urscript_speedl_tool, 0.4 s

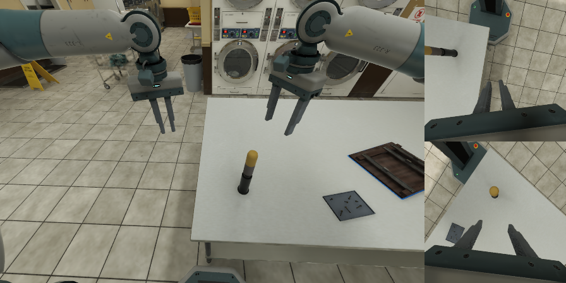R 211 303 395, 0 100 0, -47 0 88, 74. L -145 319 392, 0 100 0, -96 0 -29, 21. Base. Camera 604, 0 70 72, 100 0 0

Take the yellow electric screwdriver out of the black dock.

speedl(in_tool([0.110, -0.028, -0.003, -0.01, -0.01, 1.05]), a=5) # right
rq_move(103) # right
speedl(in_tool([0.000, 0.000, 0.000, 0.00, 0.00, 0.00]), a=5) # left
rq_move(213) # left
set_base([0.000, 0.000, 0.000])
